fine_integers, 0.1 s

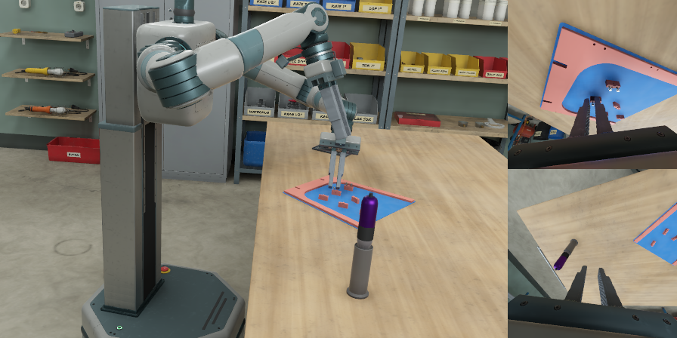R 585 -419 312, 40 -14 -90, 19 98 -6, 27. L 559 7 30, 2 -62 -78, 99 9 -5, 12. Base. Camera 641 -1650 632, -19 93 -33, 97 22 6
58539,-41913,31165,2372,27003,-1417,2730,55909,726,3028,17352,19361,-6597,1210,0,0,0

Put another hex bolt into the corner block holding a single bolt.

58541,-41914,31162,2367,27001,-1439,2730,55955,749,3141,17345,19355,-6588,1210,-3,-24,5
